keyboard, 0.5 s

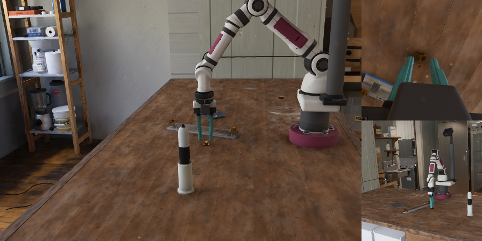R 72 484 1283, 1 100 0, -100 1 2, 29. Camera 516, -1 31 95, 100 4 0

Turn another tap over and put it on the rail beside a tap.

> f5 s1 e1 x10
